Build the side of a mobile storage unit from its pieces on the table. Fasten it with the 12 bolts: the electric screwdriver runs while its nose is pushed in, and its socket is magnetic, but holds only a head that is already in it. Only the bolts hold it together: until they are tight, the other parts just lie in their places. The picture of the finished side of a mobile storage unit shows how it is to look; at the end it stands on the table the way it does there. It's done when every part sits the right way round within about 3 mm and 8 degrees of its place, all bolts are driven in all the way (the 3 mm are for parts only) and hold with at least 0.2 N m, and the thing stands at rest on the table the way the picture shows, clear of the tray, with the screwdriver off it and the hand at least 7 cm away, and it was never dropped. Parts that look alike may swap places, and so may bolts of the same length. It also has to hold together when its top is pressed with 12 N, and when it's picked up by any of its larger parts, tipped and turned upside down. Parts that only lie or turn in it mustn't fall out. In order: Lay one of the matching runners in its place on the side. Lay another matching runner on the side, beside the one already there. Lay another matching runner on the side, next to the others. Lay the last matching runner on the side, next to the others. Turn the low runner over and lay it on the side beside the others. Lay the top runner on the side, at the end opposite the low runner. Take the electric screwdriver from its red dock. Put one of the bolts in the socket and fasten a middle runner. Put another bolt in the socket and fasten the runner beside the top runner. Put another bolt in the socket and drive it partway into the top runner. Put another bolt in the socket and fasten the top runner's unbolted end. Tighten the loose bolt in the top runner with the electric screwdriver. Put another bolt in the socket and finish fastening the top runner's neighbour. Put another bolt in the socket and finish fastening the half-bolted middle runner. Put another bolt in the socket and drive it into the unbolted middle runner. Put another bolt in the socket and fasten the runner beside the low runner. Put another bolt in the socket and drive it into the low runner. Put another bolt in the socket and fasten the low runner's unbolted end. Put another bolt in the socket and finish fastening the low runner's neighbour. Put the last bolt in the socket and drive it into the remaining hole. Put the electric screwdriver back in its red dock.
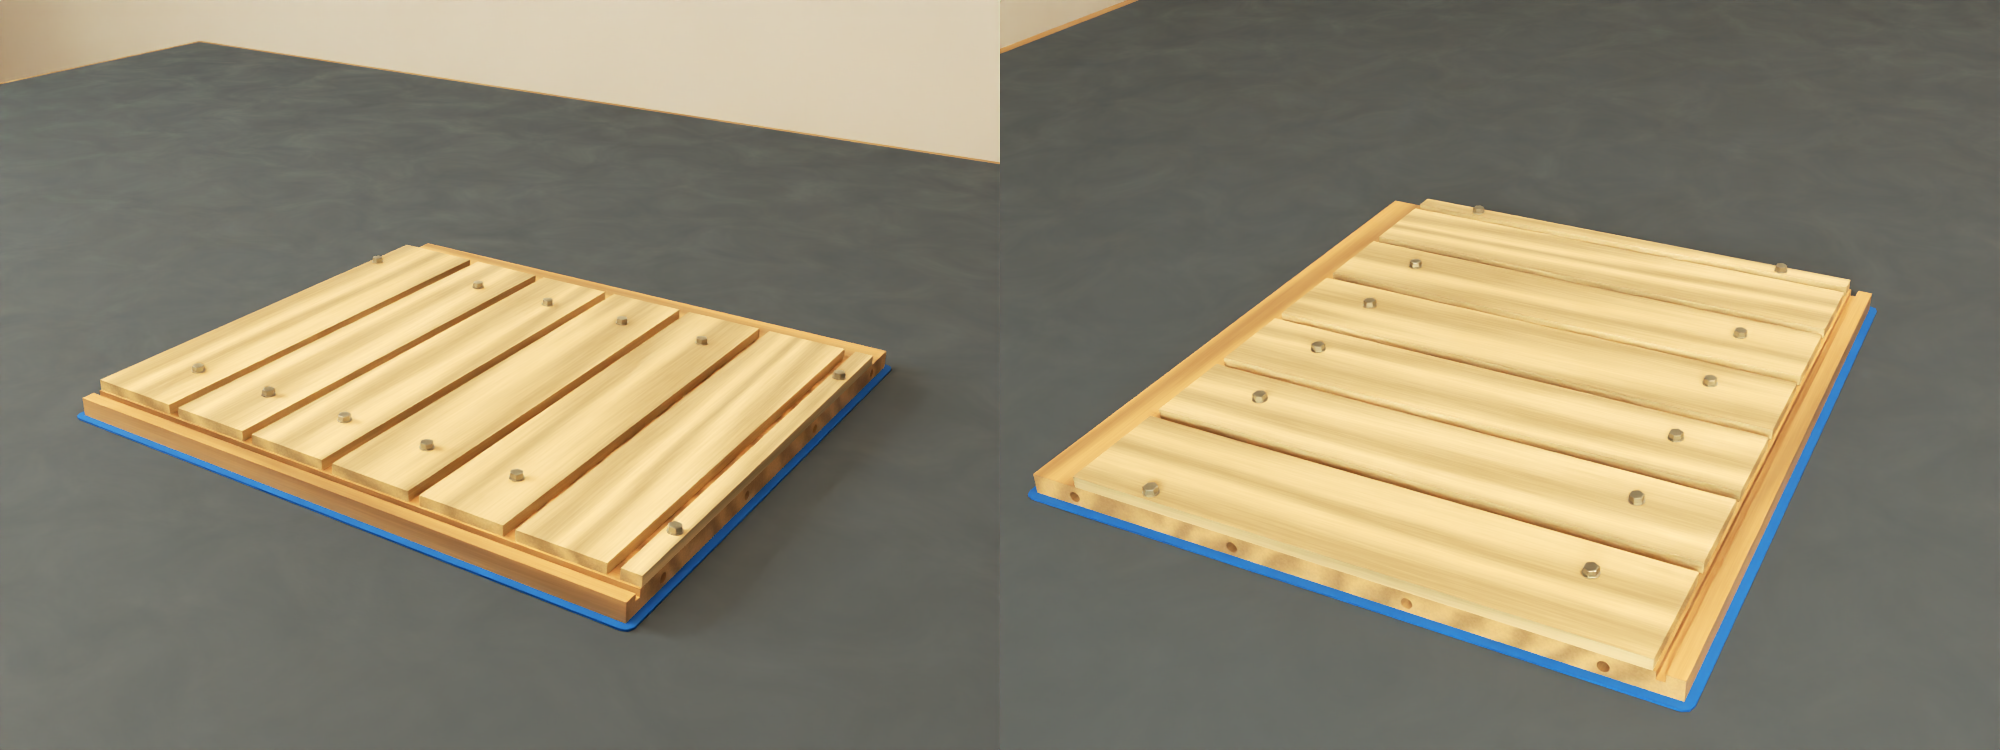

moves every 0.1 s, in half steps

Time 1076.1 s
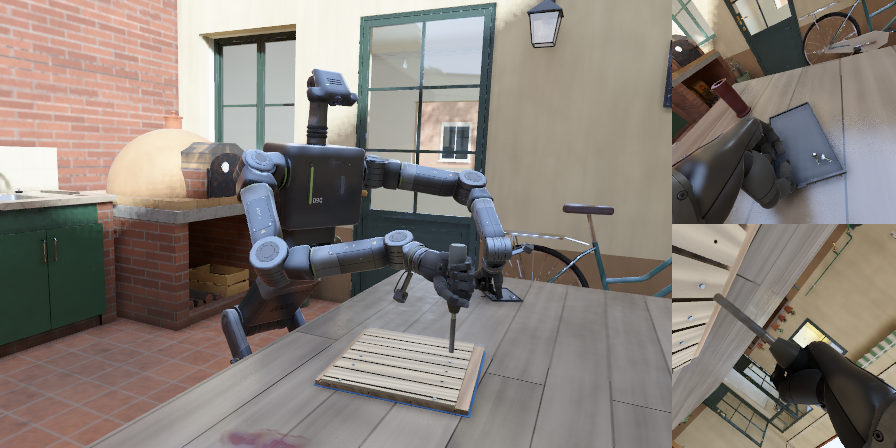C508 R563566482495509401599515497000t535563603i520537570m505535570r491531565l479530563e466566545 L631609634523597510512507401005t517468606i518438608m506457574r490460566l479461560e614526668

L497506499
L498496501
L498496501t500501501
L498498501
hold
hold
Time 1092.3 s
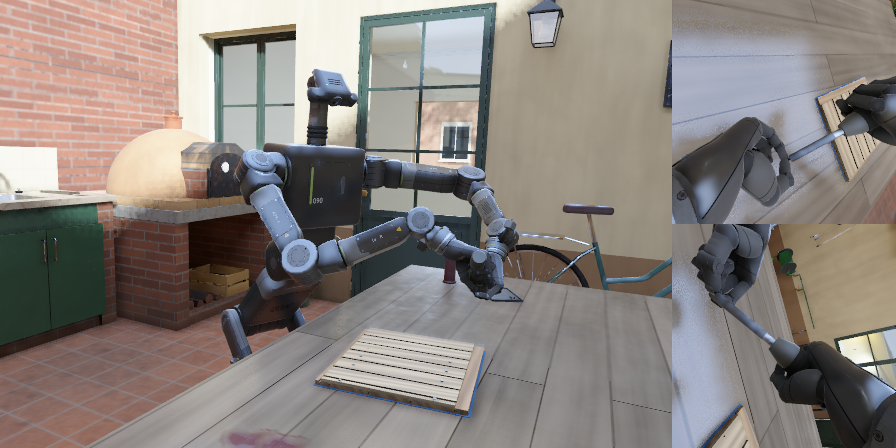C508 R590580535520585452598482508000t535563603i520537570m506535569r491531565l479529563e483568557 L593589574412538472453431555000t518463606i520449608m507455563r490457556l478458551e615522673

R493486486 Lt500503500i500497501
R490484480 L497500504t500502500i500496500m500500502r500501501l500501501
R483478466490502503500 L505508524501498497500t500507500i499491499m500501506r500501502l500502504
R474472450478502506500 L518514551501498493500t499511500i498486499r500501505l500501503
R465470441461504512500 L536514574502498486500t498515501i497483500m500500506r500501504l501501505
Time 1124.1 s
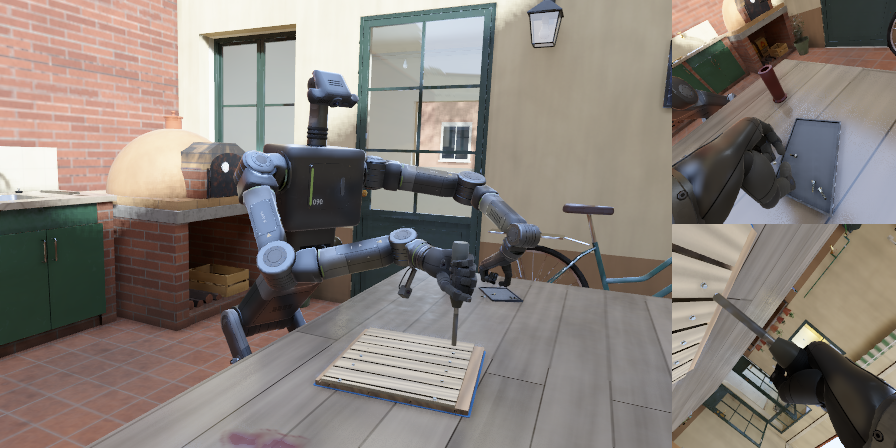C508 R567567493495509401599515497000t535563602i520537570m506535570r491531565l479530563e469569548 L631601635518597517559503420004t517467606i518439608m507456574r490460566l479461559e614526671

Rm499507487 L474506524508564503500e503484514
Rr498513489 L477504522506554504500e502476508
Ri502509484 L486500511504530503500
hold
hold
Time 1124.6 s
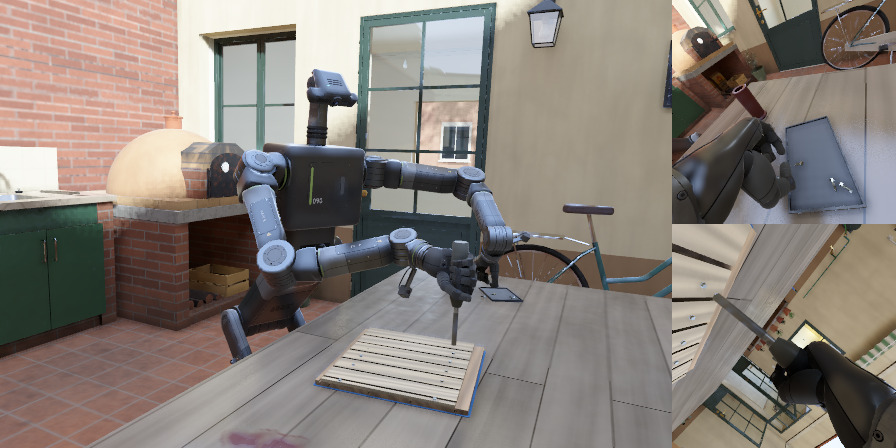C508 R567567493495509401599515497000t535563603i520537570m505535570r491531565l479530563e469568548 L627602639521597513526507404004t517467606i518439608m507456574r490460566l479461559e615523673

Rm500507487
hold
hold
hold
Ri501509484
Rm501507487
hold
hold
Rr499512488
hold
hold
hold
hold
hold
hold
Rm500507487
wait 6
Ri501509485
hold
hold
hold
hold
Rr499513489
hold
hold
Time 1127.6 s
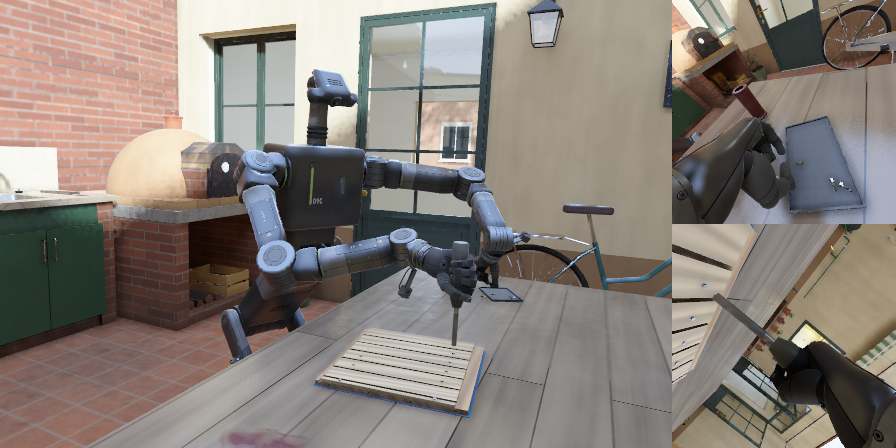C508 R567567493495509401599515497000t535563602i520537570m505535570r491531565l479530563e469568548 L627602639521597513526508404004t517467606i518439608m507456574r490460566l479461559e615523673

hold
Rm499508488
hold
hold
Rl499511485
Rm500507487
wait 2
Rr498512488
L501502502
L512512506
Rm501507487 L519524506499500498500
L515528504
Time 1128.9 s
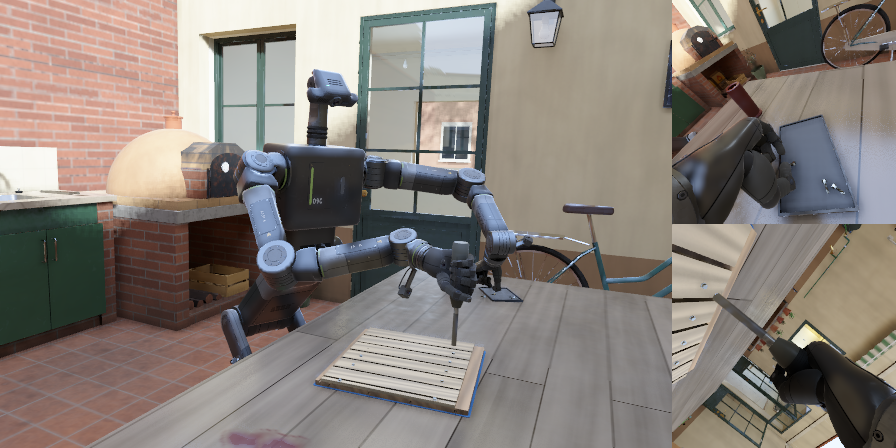C508 R567567493495509401599515497000t535563603i520537570m505535570r491531565l478530563e469568548 L630605639521597513526507404004t517467606i518439608m507456574r490460566l479461559e614524673

Ri502509485 L505524502
hold
L498502501
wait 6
Rm500507487
hold
Rr499513489
hold
L496498500
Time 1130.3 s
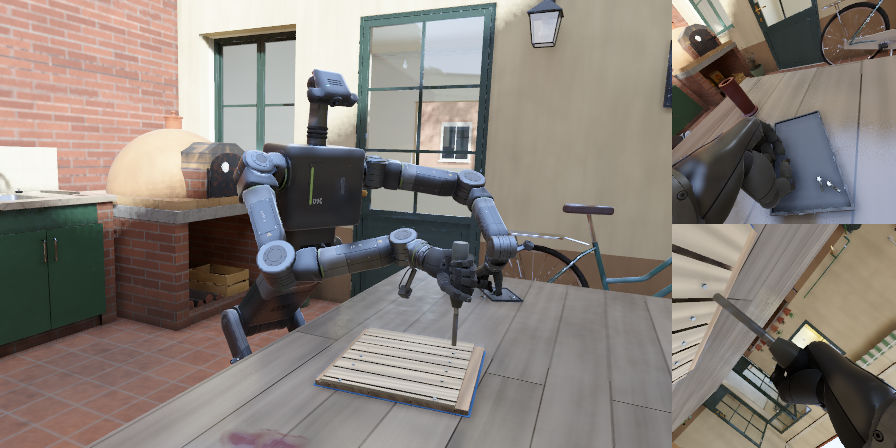C508 R567567493495509401599515497000t535563603i520537570m506535570r491531565l479530563e469568548 L631609640522597513526507404004t517467606i518439608m507456574r490460566l479461559e614526672

Ri501509485 L496502500
L496506500
L498508501
L497506499
L498496501
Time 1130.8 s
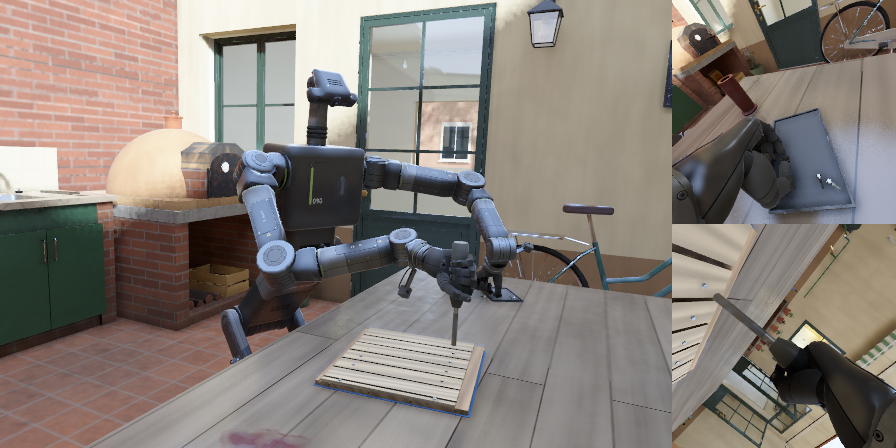C508 R567567493495509401599515497000t535563603i520537570m506535570r491531565l479530563e469568548 L631610639522597513526507404003t518466605i518439608m507456574r490460566l479461559e614526671

hold
Lt500501501
hold
Rm499508488
hold
Lt500498500i500503500
Rl499511484 L498498501t500495500i500505500
Rm500507487r498512488 L497500499i500505500
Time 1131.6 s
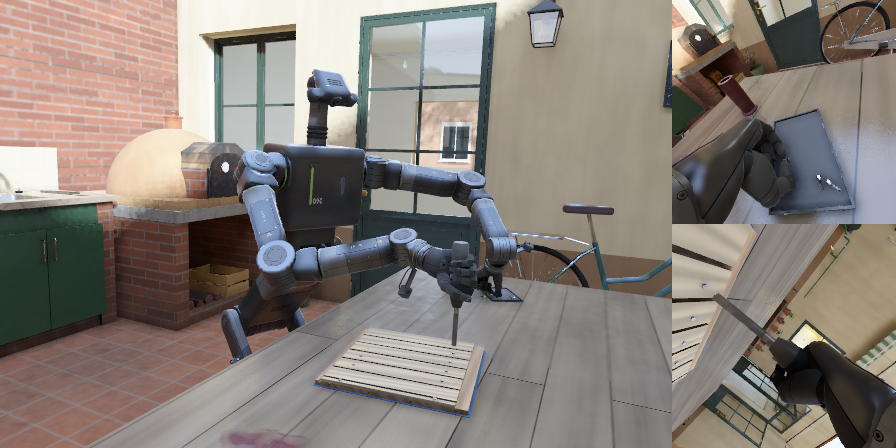C508 R567567493495509401599515497000t535563603i520537570m505535570r491531565l478530563e469568548 L631610639522597513526507404002t518466606i518441608m507456574r490460566l479461559e614526672

Rl500512484 Li501505500
L498500501i501505500
Li500505500
Lt500502500i500502499
Lt500495497i501506496m500500498r500500498l500500498
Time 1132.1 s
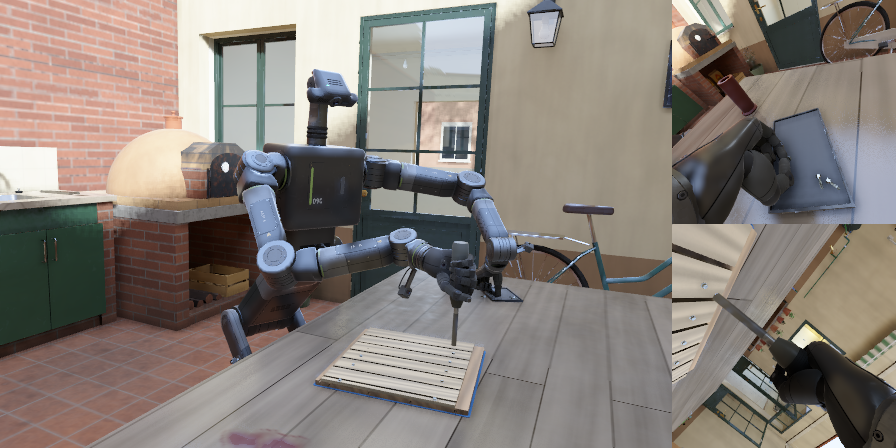C508 R567567493495509401599515497000t535563603i520537570m505535570r491531565l479530563e469568548 L631610639522597513526507404000t518462606i519448608m507456574r490460566l479461559e614526671

Rm501507487l499511485 Lt501490495i502510493m500500497r500500497
Lt501488494i502511493m500500497l501500497
Rr499512488 Lm500500497r500500497
Lm500500497r500500497l501499498
Lm500500497r500500497l500500498
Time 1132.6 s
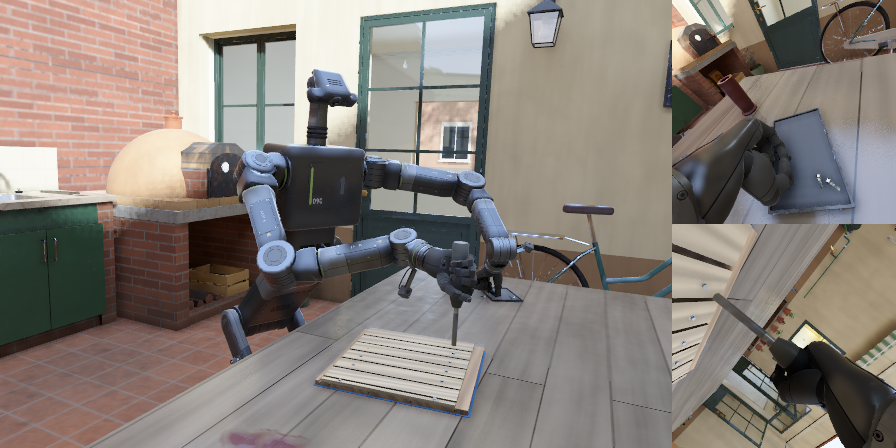C508 R567567493495509401599515497000t535563602i520537570m506535570r491531565l479530563e469568548 L631610639522597513526507404000t518461605i520449607m507456570r490460562l479461556e614526671

Lm500500497r500500497l500500498
Rl499511485 Lm500500497l500500498
Lm500500497r500499497l500499498
Lm500500497l500499498
Lm500500497
